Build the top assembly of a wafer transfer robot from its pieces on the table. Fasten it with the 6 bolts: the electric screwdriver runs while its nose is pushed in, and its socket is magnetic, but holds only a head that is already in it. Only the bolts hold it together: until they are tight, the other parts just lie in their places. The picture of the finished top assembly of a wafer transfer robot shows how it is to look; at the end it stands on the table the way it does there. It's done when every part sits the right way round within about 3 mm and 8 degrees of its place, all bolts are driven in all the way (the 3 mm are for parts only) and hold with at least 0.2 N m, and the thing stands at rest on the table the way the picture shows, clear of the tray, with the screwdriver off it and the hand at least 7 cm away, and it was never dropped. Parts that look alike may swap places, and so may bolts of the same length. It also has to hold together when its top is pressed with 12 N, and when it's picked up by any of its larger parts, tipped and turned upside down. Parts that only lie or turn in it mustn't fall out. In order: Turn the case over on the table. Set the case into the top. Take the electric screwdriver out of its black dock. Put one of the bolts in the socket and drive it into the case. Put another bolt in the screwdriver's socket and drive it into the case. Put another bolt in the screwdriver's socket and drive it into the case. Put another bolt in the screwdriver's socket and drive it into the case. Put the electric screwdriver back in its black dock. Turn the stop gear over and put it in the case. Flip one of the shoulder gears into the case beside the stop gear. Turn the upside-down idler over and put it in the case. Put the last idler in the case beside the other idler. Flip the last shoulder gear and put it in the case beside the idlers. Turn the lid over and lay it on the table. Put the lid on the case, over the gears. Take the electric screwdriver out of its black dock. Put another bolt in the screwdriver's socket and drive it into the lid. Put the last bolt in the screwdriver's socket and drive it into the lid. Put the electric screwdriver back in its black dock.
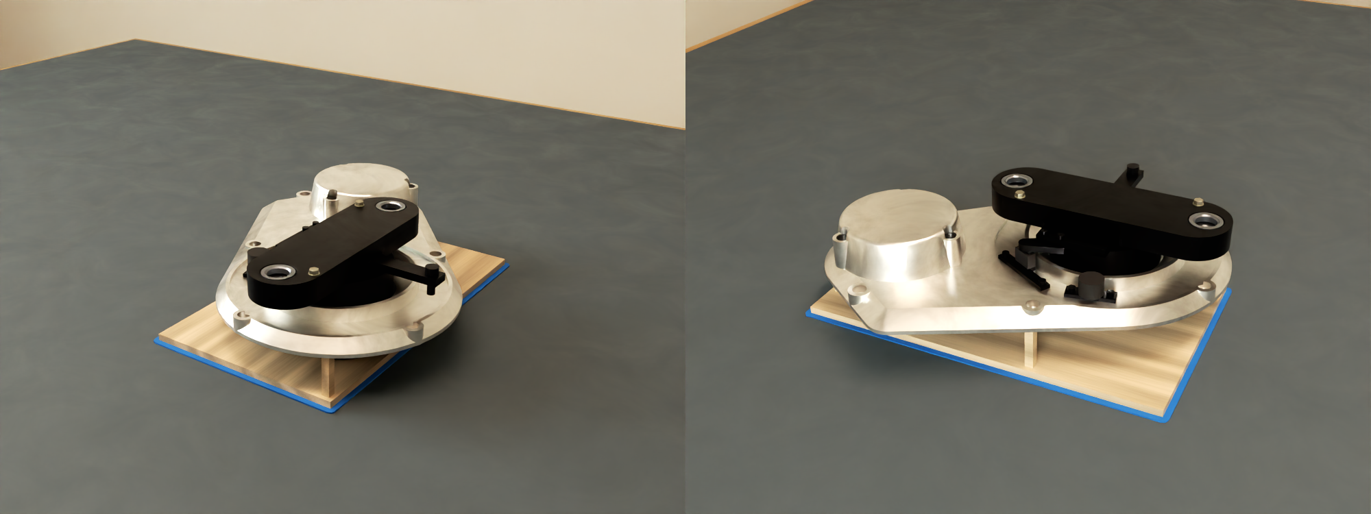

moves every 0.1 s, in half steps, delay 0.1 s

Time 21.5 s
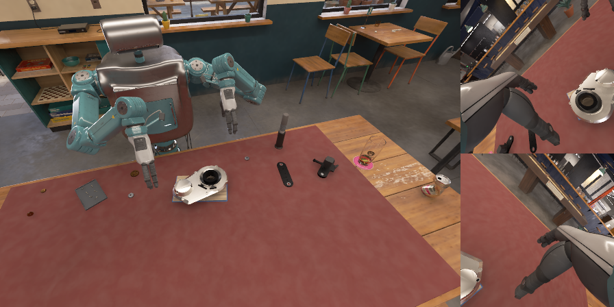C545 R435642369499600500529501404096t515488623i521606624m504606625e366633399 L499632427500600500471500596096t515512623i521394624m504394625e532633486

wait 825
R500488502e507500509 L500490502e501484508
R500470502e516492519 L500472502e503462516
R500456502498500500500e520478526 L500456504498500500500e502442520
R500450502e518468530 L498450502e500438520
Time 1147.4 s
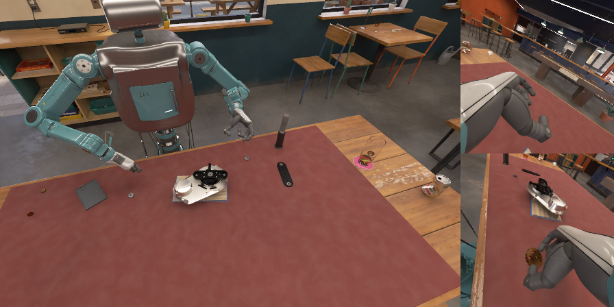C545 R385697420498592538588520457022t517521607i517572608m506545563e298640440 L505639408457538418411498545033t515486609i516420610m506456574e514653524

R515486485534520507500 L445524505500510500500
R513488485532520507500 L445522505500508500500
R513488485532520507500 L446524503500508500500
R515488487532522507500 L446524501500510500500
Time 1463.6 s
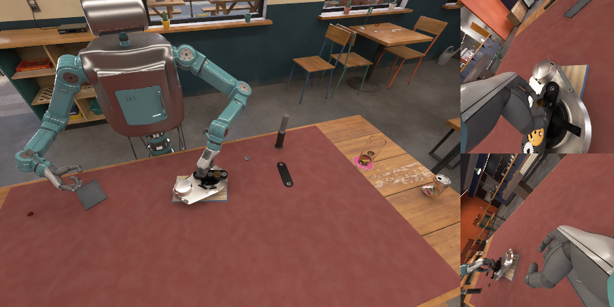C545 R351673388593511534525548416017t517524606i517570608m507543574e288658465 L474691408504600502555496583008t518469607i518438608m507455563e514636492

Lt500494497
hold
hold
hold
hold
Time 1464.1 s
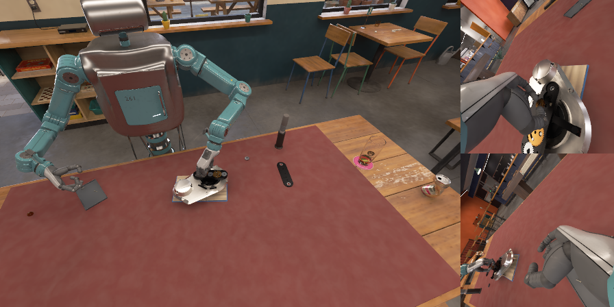C545 R351673388593511534525548416017t517524606i517570608m507543574e288658465 L474691408504600502555496583008t518469607i518438608m507455563e514636492

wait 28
L498508502498500504500
L498518504494500505500
hold
L500504500498500502500
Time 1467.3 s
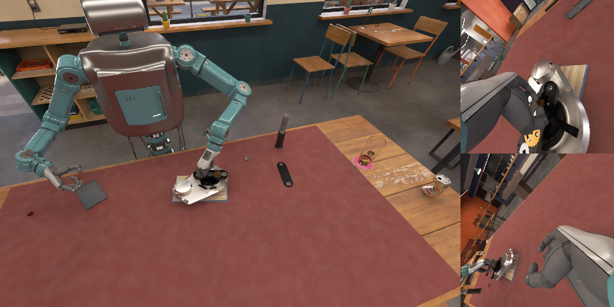C545 R351673388593511534525548416017t517524606i517570608m507543574e288658465 L474693408502600500555499583008t518469607i518438608m507455563e513637493

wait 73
Li501506497
hold
hold
hold
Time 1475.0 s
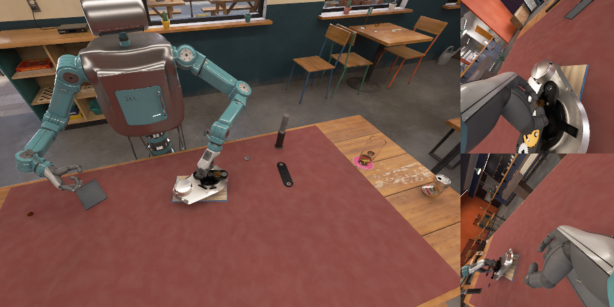C545 R351673388593511534525548416017t517524606i517570608m507543574e288658465 L474693408502600499555500583008t518469607i518438608m507455563e513637494

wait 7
L500502500
hold
hold
L500502500
hold
hold
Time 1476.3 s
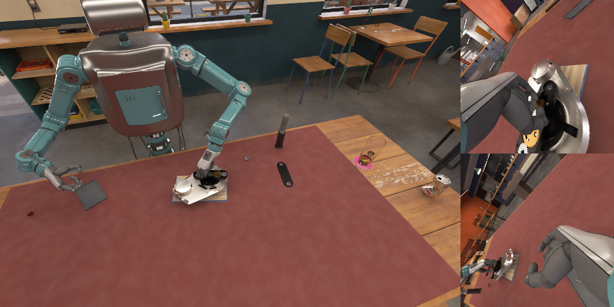C545 R351673388593511534525548416017t517524606i517570608m507543574e288658465 L474694408502600499555500583008t518469607i518438608m507455563e513637494

L500502502
L500502502500498500500
L500502500500494500500
L500502500500492500500
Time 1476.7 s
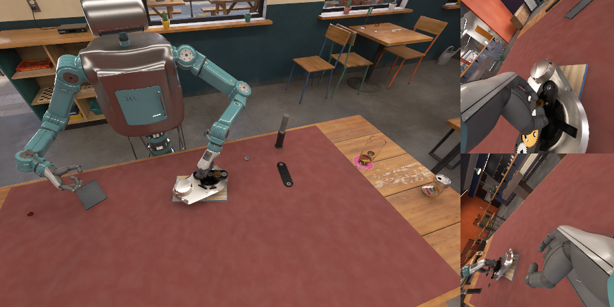C545 R351673388593511534525548416017t517524606i517570608m507543574e288658465 L474694408501600499555500584008t517469607i518438608m507455563e513637494

hold
L500500500500502500500
L500500500500508500500
L500502500500512500500
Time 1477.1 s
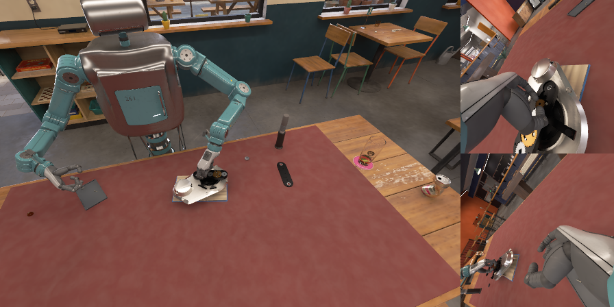C545 R351673388593511534525548416017t517524606i517570608m507543574e288658465 L474694408501600499553500585008t517469607i518438608m507455563e513638494

L500502500500510500500
hold
L500502500500498500500
L500500500500494500500
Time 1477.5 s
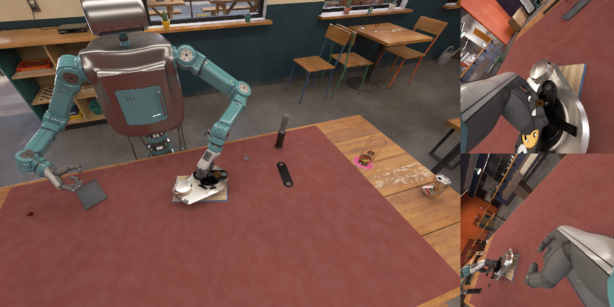C545 R351673388593511534525548416017t517524606i517570608m507543574e288658465 L474694408501600499558500582008t518469607i518438608m507455563e513637493

L500500500500494500500
hold
hold
hold
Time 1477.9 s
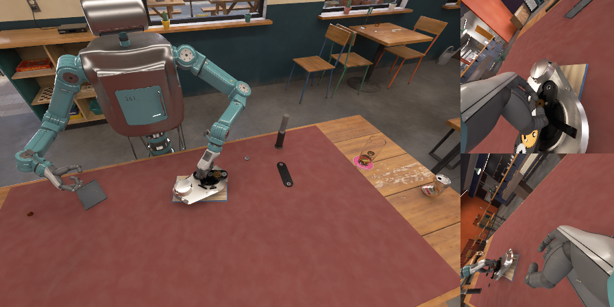C545 R351673388593511534525548416017t517524606i517570608m507543574e288658465 L474694408501600499555500583008t518469607i518438608m507455563e513638494

Le492514505
hold
hold
hold
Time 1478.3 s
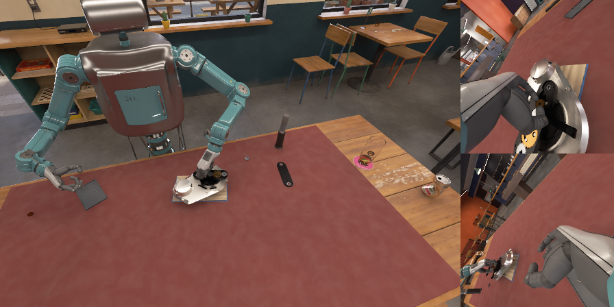C545 R351672388593511534525548416017t517524606i517570608m507543574e288658465 L474694408501600499555500583008t517469607i518438608m507455563e512639494

hold
hold
hold
hold
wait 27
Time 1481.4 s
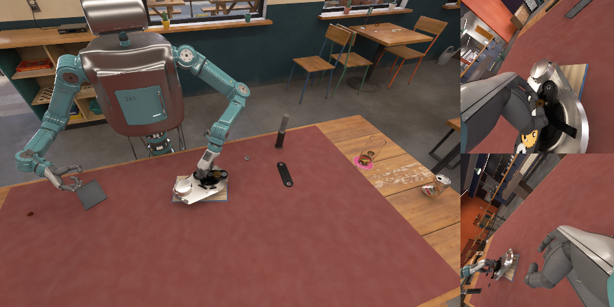C545 R351673388593511534525548416017t517524606i517570608m507543574e288658465 L474694408501600499555500583008t517469607i518438608m507455563e512639494

hold
hold
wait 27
Lt501494498
hold
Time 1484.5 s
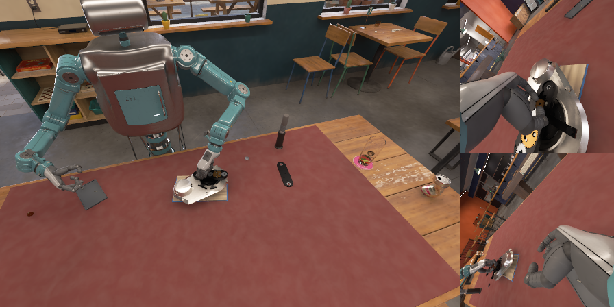C545 R351673388593511534525548416017t517524606i517570608m507543574e288658465 L474694408501600499555500583008t517469607i518438608m507455563e512639494

hold
hold
hold
hold
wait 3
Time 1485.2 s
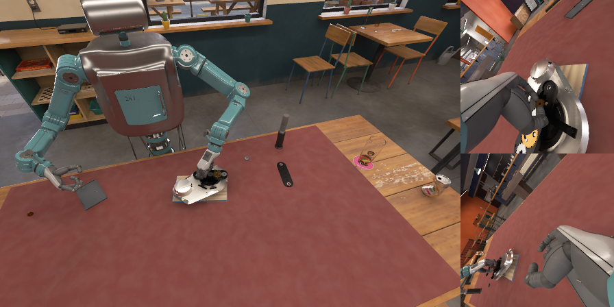C545 R351673388593511534525548416017t517524606i517570608m507543574e288658465 L474694408501600499555500583008t518469607i518438608m507455563e512639494

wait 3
L500498500
L500494500500498500500
hold
hold
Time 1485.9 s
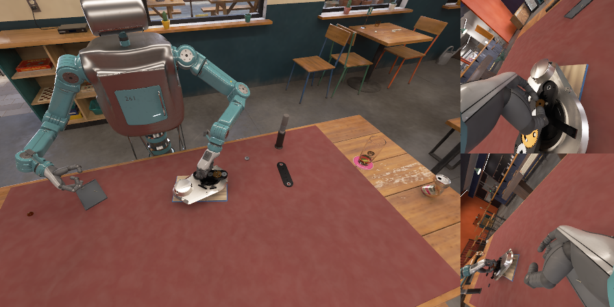C545 R351673388593511534525548416017t517524606i517570608m507543574e288658465 L474694408502600499555500584008t518469607i518438608m507455563e512639494

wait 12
Lt500494497
hold
hold
hold
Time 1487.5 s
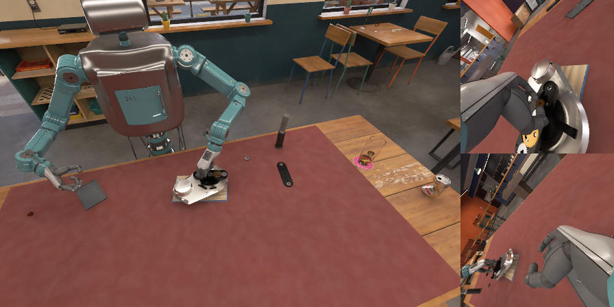C545 R351673388593511534525548416017t517524606i517570608m507543574e288658465 L474694408501600499554500584008t518469607i518438608m507455563e512639494

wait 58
L500500500500502500500
L502500500500504500500
L502502500
hold
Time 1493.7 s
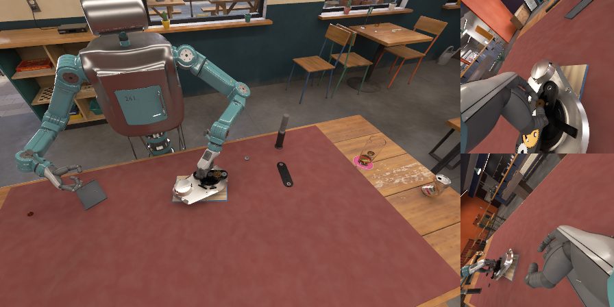C545 R351673388593511534525548416017t517524606i517570608m507543574e288658465 L474694408501600499556500583008t518469607i518438608m507455563e512639494

hold
L500502500
hold
L500502500500498500500
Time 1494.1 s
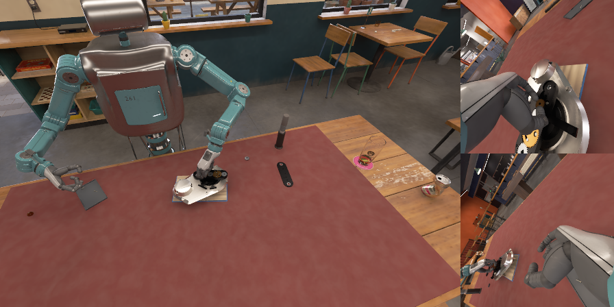C545 R351673388593511534525548416017t517524606i517570608m507543574e288658465 L474694408501600499556500583008t518469607i518438608m507455563e512639494

L500502502500494500500
L500502502500492500500
L500502500500496500500
L500500500500502500500
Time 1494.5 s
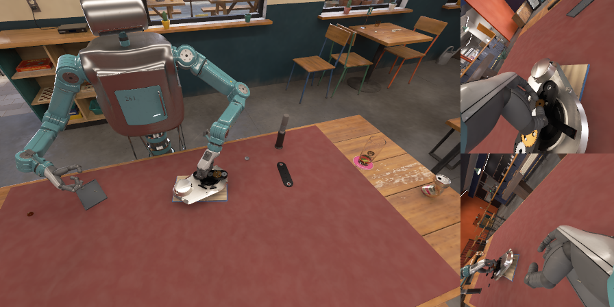C545 R351673388593511534525548416017t517524606i517570608m507543574e288658465 L474694408501600499553500585008t517469607i518438608m507455563e512639495

L500502500500508500500
L500502500500512500500
L500502500500510500500
hold
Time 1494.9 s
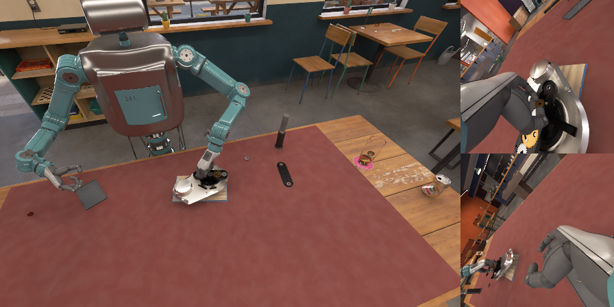C545 R351673388593511534525548416017t517524606i517570608m507543574e288658465 L474694408502600499558500582008t517469607i518438608m507455563e512639494

L500500500500498500500
L500500500500494500500
L500500500500494500500
hold
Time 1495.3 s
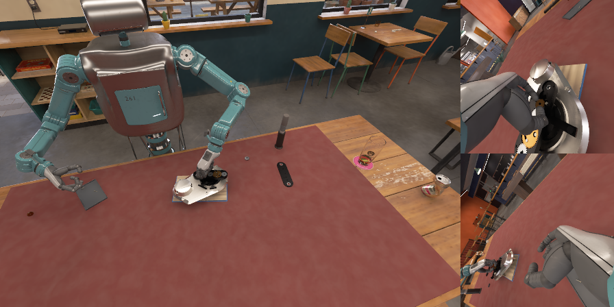C545 R351673388593511534525548416017t517524606i517570608m507543574e288658465 L474694408502600499556500583008t517469607i518438608m507455563e512639494

hold
hold
Le492514505
hold
hold
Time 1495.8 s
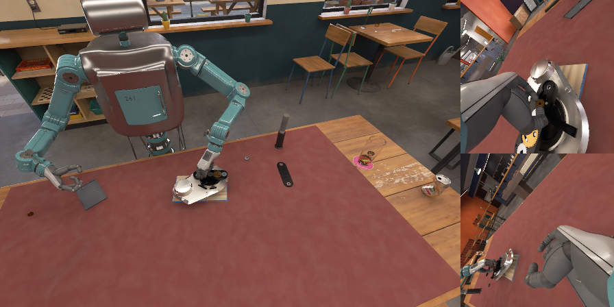C545 R351672388593511534525548416017t517524606i517570608m507543574e288658465 L474694408502600499556500583008t517469607i518438608m507455563e511640495

hold
hold
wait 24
Lt501494498
hold
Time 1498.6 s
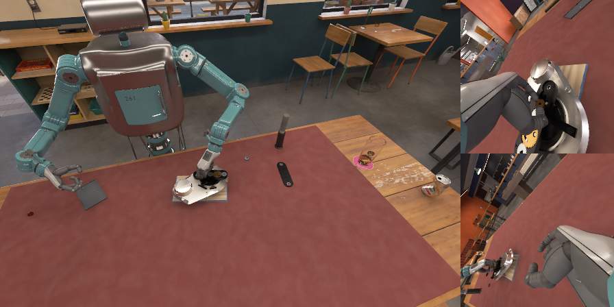C545 R351673388593511534525548416017t517524606i517570608m507543574e288658465 L474694408502600499556500583008t517469607i518438608m507455563e511641495

hold
hold
hold
hold
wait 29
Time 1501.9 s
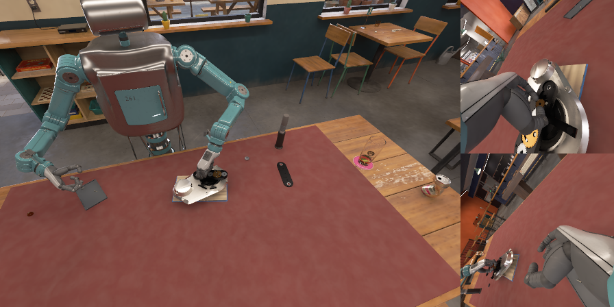C545 R351673388593511534525548416017t517524606i517570608m507543574e288658465 L474694408502600499556500583008t517469607i518438608m507455563e511641495

hold
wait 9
Lt500497498i500503498
Lt500499500i500501500
Lt500501500i500499500
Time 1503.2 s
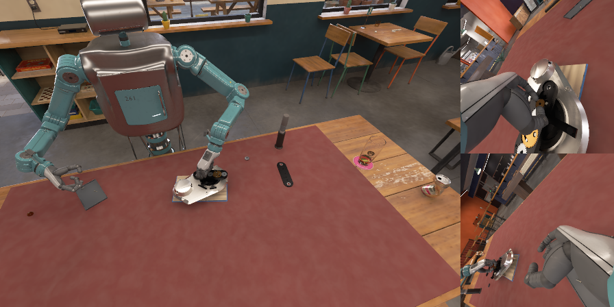C545 R351673388593511534525548416017t517524606i517570608m507543574e288658465 L474694408502600499556500583008t517469607i518438608m507455563e511641495

Lt500502500i500498500
Lt500503501i500497500
Lt500504500i500496500m500501503
Lm500501506
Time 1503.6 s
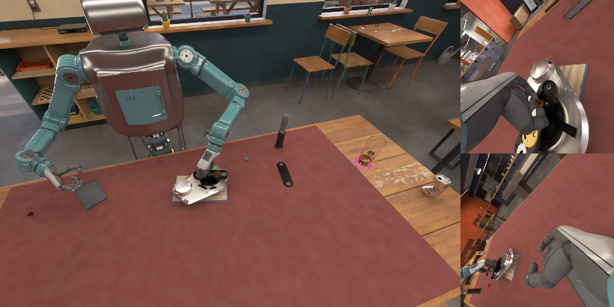C545 R351673388593511534525548416017t517524606i517570608m507543574e288658465 L474694408502600499556500583010t517470607i518436608m507455563e511641495

Li499498500
Lm500500506
Lm500500505
Lt499502500i499497500m500501505
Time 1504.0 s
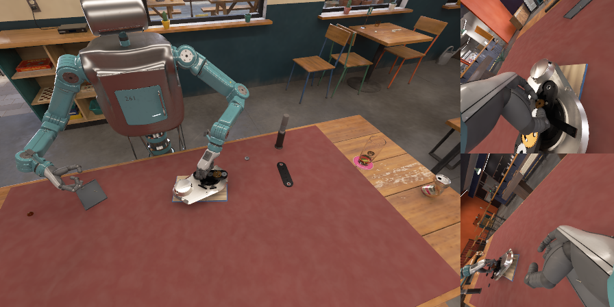C545 R351673388593511534525548416017t517524606i517570608m507543574e288658465 L474694408502600499556500583014t518473607i517433608m507456569e511641495

Li500497500
hold
hold
Lt500501500
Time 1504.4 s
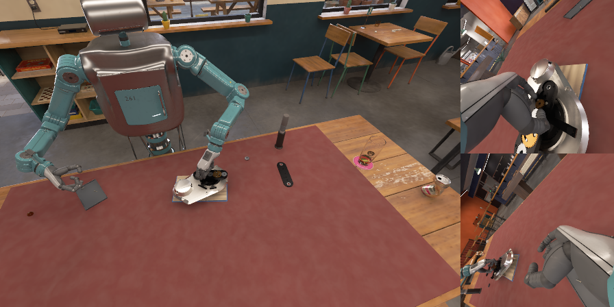C545 R351673388593511534525548416017t517524606i517570608m507543574e288658465 L474694408502600499556500583017t517475607i517430608m507457574e511641495

L500496500
L500488500
L500482500
L500484500
L500492500
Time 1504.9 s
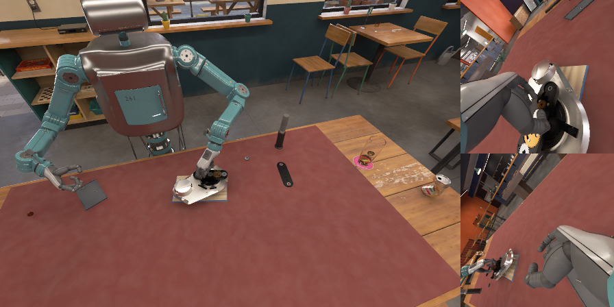C545 R351672388593511534525548416017t517524606i517570608m507543574e288658465 L474692408502600499556500583017t517476607i517430608m507457574e512640495

hold
hold
L500500500
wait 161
L500500500500498500500t501496500i500504500
L500500500500490502500t500498499i500502499
L502500500498482502500t500496498i500504498m500500497
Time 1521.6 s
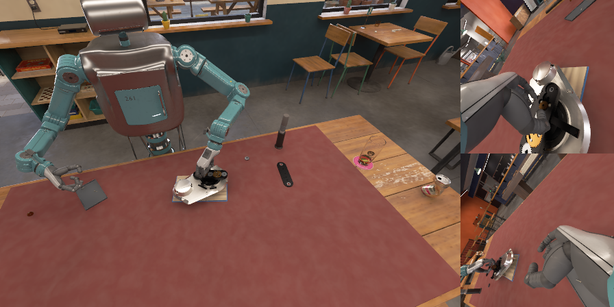C545 R351673388593511534525548416017t517524606i517570608m507543574e288658465 L474691408502600499555500583016t517475607i517431608m507457574e512640495

L502500502498476502500t501495498i501505498
L502500502500476502500t500497499i500503499m500500497
L502500500500476502500t500496499i500503499m500500497
L502502500498476500500t500498500i500501500m500500497
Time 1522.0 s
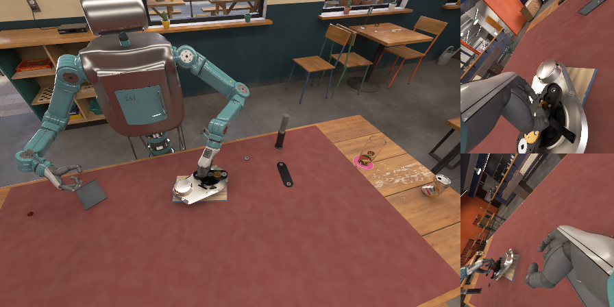C545 R351672389593511534525548416017t517524606i517570608m507543574e288658465 L474691408500600499542501591009t517470605i518436606m507457571e511641497

L502502500498476500500t500497500i500503500m500500497
L502502502500476502500t501497500m500500497
L504502500500476502500t501497499i501503500m500500497
L504502500498478500500t501496499i501503500m500500497
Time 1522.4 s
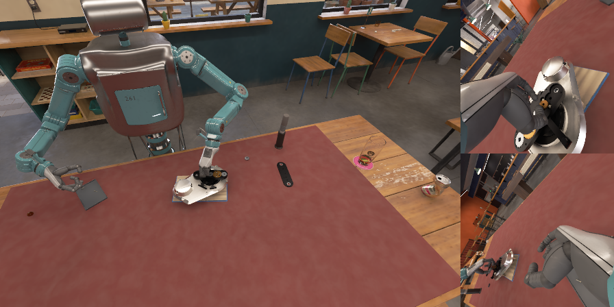C545 R351672388593511534525548416017t517524606i517570608m507543574e288658465 L474691408499600498525502597004t517467605i518439606m507457568e510643499

L502506500498486500500i500503499m500500497
L500510500500494500500t500497500i500503500m500499498
Li500503500m500499498
Lt500498500m500499499
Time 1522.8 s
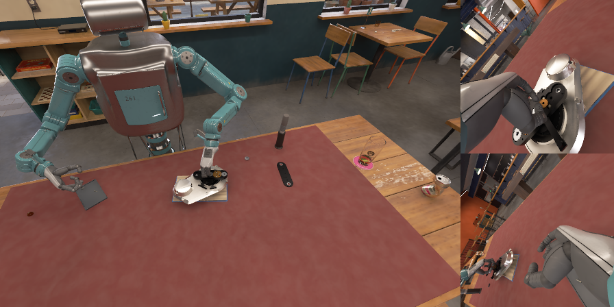C545 R351672389593511534525548416017t517524606i517570608m507543574e288658465 L475693408499600497514503599000t518463604i519442605m507457564e509645500

Lt500497500i500503500m500499499
Lt500497499
Lt500497499i500502499
Lt500497499i500503499
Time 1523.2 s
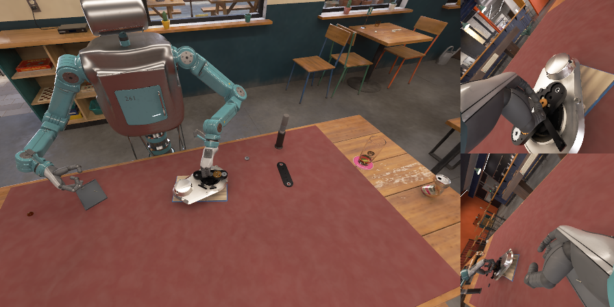C545 R351673388593511534525548416017t517524606i517570608m507543574e288658465 L475693408499600497514503599000t518459604i519446606m507455563e508645500

hold
Lt500498500
Lt500498500i500502500
Lt500497500i500503500
L500502500t500497499
L500504500
Lt500496498i500504498
L500504500
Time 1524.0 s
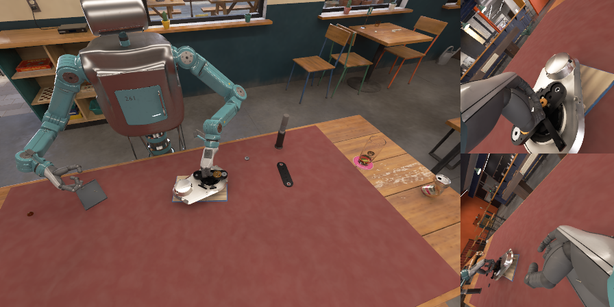C545 R351673388593511534525548416017t517524606i517570608m507543574e288658465 L475693408499600497514503599000t518459605i519447607m507455563e508646500

Li501504498
L500504502
hold
L500502500
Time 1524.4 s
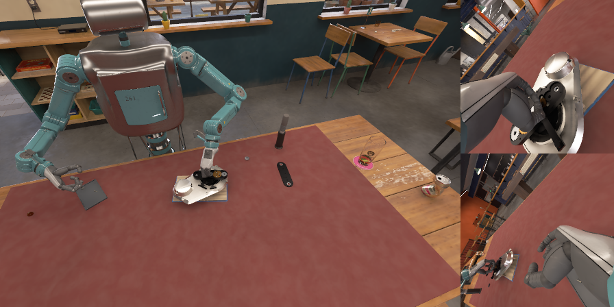C545 R351673388593511534525548416017t517524606i517570608m507543574e288658465 L475694409499600497514503599000t518458605i519447607m507455563e508646500

L502502500
L502504500
hold
L500504500
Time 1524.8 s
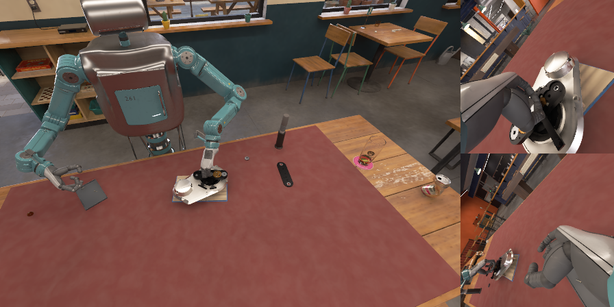C545 R351673388593511534525548416017t517524606i517570608m507543574e288658465 L475695409499600497514503599000t518458605i520448607m507455563e508646500

L498504500
hold
L500504500
hold
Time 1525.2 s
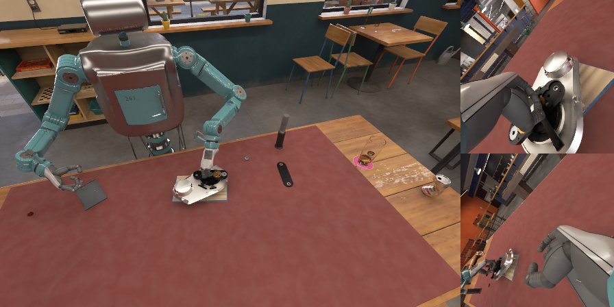C545 R351672388593511534525548416017t517524606i517570608m507543574e288658465 L475695409499600497514503599000t518458605i520448606m507455563e508646500

hold
hold
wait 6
Le488516505
hold
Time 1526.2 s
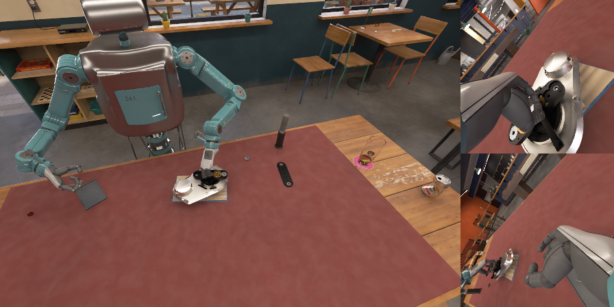C545 R351672389593511534525548416017t517524606i517570608m507543574e288658465 L475695408499600497514503599000t518458605i520448606m507455563e508646500

hold
L500502500
Li500503499
hold
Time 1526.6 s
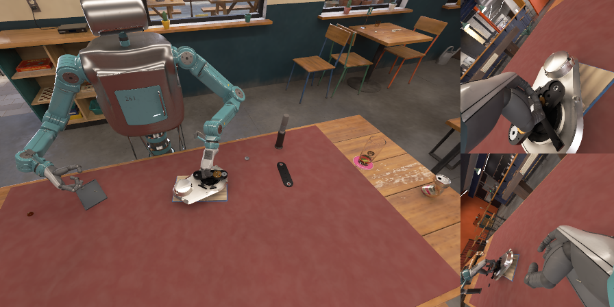C545 R351672388593511534525548416017t517524606i517570608m507543574e288658465 L475695408499600497514503599000t518458605i520448606m507455563e506648501

L500496500
L500490500
L498482500t500499499i500500499m500500502
L496480500t500502501i499497501m500501507
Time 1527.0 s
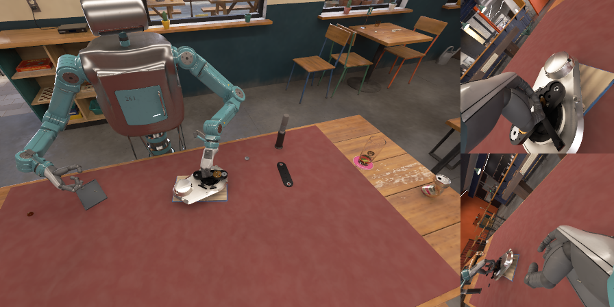C545 R351673388593511534525548416017t517524606i517570608m507543574e288658465 L475694409499600497514503599000t518458605i519448606m507455563e507648501

L494484499t500510501i499490501m500500507
L494492497t500505501i499496501m500501505
Lt500509501i499493501m500500502
L498500500t500511500i499490500m500500502
